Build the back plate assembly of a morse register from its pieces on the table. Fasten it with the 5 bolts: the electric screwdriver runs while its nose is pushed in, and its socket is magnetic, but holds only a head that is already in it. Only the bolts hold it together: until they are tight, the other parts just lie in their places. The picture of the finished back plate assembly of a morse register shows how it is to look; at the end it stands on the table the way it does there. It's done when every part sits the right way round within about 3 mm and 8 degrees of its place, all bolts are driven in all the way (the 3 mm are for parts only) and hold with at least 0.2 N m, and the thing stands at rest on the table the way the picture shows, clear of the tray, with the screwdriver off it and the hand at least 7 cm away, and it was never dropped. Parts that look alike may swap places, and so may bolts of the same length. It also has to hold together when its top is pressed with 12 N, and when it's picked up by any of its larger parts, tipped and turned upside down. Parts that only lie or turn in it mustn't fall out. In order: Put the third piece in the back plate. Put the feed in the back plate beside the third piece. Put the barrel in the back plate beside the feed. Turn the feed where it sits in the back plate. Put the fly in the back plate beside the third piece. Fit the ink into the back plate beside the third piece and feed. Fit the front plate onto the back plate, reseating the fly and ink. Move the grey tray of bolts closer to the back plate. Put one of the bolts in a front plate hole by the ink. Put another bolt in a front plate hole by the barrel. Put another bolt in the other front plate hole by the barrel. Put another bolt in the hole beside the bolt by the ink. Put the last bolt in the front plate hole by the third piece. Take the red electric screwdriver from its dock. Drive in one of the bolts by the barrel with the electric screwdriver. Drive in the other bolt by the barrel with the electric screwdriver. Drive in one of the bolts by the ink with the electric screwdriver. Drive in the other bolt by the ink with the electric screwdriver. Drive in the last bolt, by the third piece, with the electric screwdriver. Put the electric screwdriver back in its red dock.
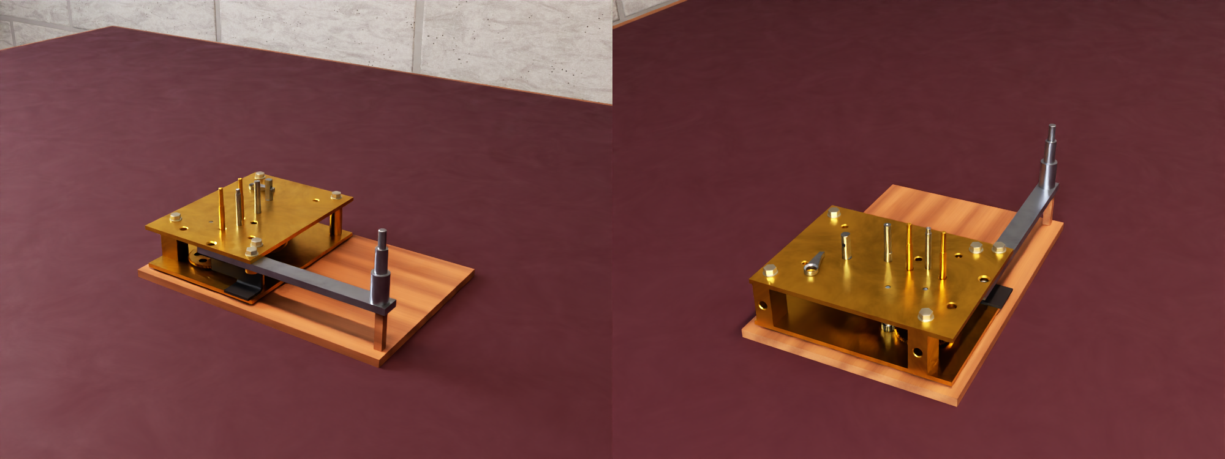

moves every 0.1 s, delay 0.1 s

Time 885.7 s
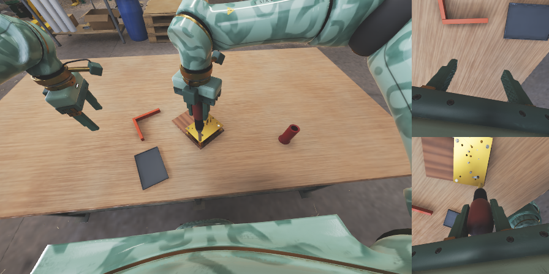C557 R490582322499600501591501458035e562519311 L409587323501600500528500404080e369546264

R500502499
R500500499
R501497499
R501494499
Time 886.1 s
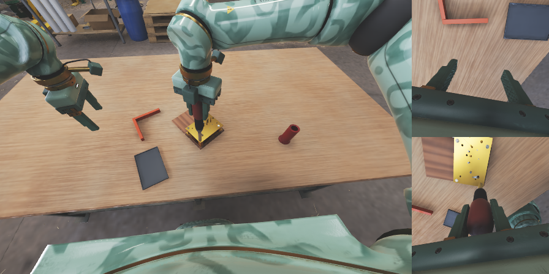C557 R490582322500600501591501458035e562519311 L409587323501600500528500404080e369546264

R500490499
R498484500
R494481503
R487484511
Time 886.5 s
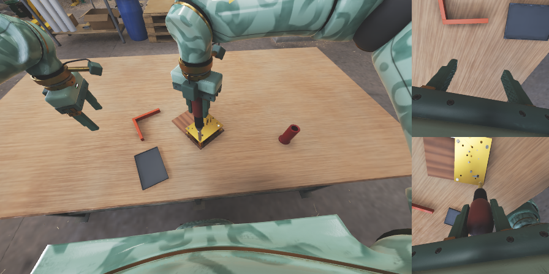C557 R490578322499600500591501458035e562517310 L409587323501600500528500404080e369545264

R480486519
R475491522
R475498521
R481504517
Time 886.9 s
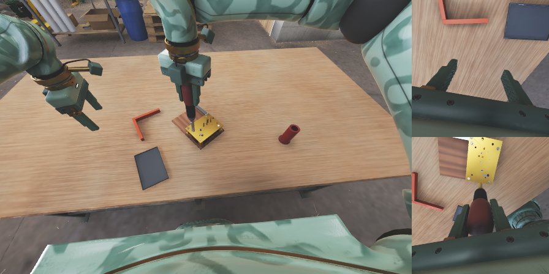C557 R482573328500600499591500458035e553514310 L409587323501600500528500404080e369546264

R488507511
R495506505
R499503501
R500501499
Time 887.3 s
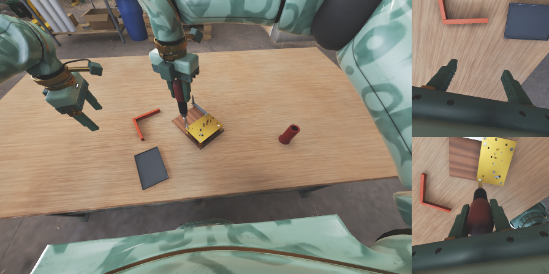C557 R476575334500600500591500458035e546516310 L409587323501600500528500404080e369546264

R500500499
hold
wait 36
R501499500
R502501501
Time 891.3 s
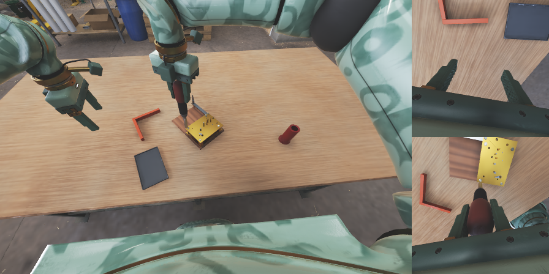C557 R476576334499600500591501458035e545517310 L409587323501600500528500404080e369546264

R502502502
R502502503
R503501503
R503502503
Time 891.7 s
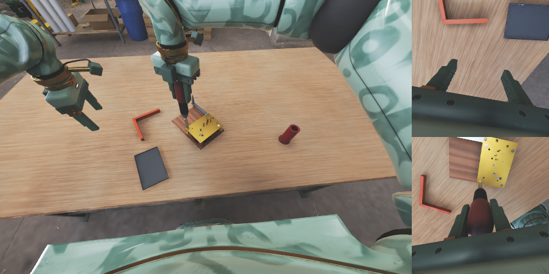C557 R477577335499600500591500458035e546518310 L409587323501600500528500404080e369546264

R502502502
hold
R501499500
R501500499
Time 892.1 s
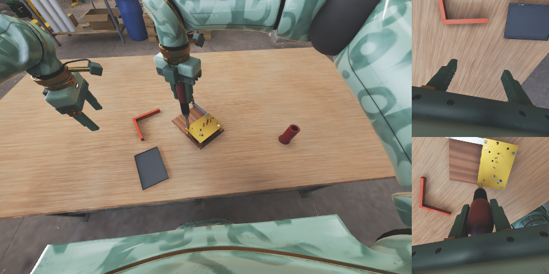C557 R478578336499600500591501458035e546518310 L409587323501600500528500404080e369546264

R501501499
R500501499
R500501499
R500502499
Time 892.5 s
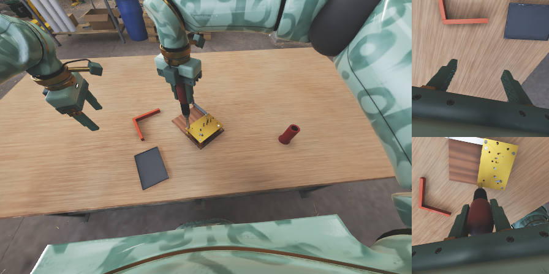C557 R478579336499600500591501458035e546519311 L409587323501600500528500404080e369546264

R500498499
R500498500
hold
hold
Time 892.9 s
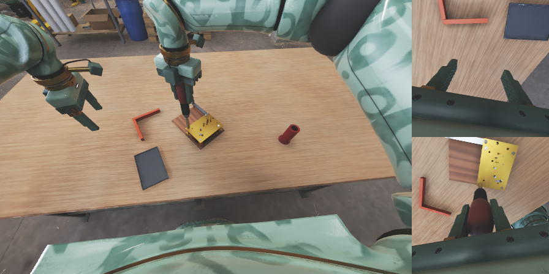C557 R478579336500600500591500458035e546519311 L409587323501600500528500404080e369546264

hold
hold
hold
hold
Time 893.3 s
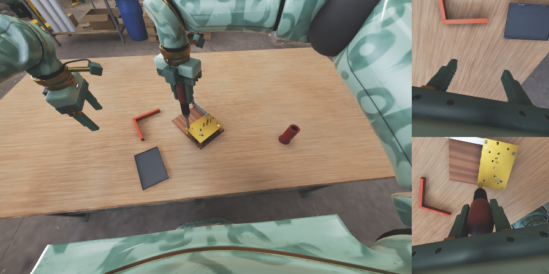C557 R478579336499600500591501458035e546519311 L409587323501600500528500404080e369546264

hold
hold
hold
R500499499
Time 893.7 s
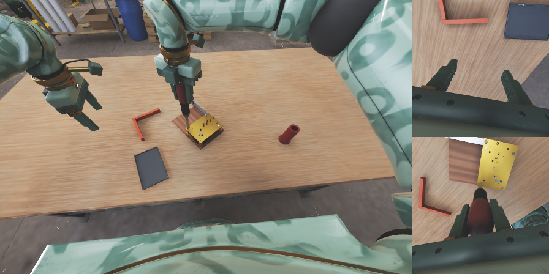C557 R478579336499600500591501458035e546519311 L409587323501600500528500404080e369546264

hold
hold
R499499498
hold
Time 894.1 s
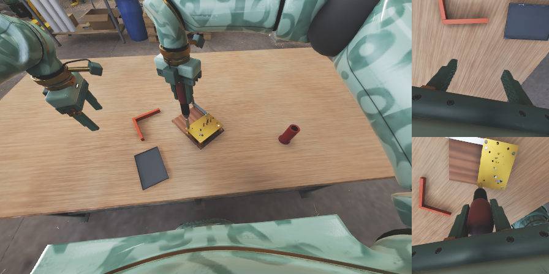C557 R478579336500600500591501458035e546519311 L409587323501600500528500404080e369546264

hold
hold
R500499499
hold
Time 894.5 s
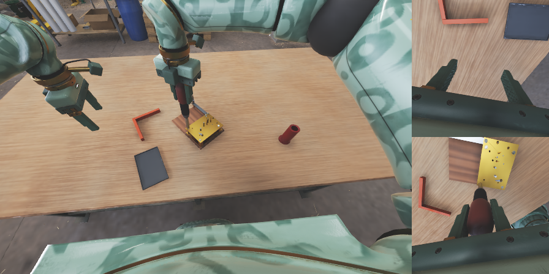C557 R477579336500600500591500458035e546519311 L409587323501600500528500404080e369546264

hold
hold
R500498499
hold
